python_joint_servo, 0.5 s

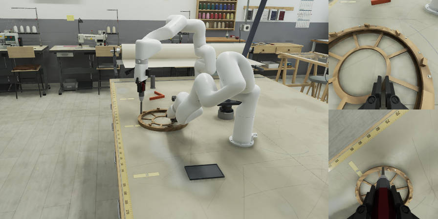R joints 18 13 10 107 -4 59 65, 531 -86 194, 2 -1 -100, -56 -83 -1, 32. L joints -49 52 55 150 -70 -5 -26, 356 45 34, 0 -71 -70, -100 0 -1, 7. Camera 728 1462 645, -20 -91 -35, -98 21 2
right.servo_j([0.320, 0.222, 0.181, 1.872, -0.069, 1.036, 1.126])
right.gripper.move(0.032)
left.servo_j([-0.852, 0.915, 0.964, 2.624, -1.225, -0.082, -0.452])
left.gripper.move(0.007)

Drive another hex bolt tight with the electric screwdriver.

right.servo_j([0.323, 0.228, 0.182, 1.829, -0.069, 1.086, 1.128])
right.gripper.move(0.000)
left.servo_j([-0.841, 0.913, 0.951, 2.621, -1.224, -0.084, -0.449])
left.gripper.move(0.008)
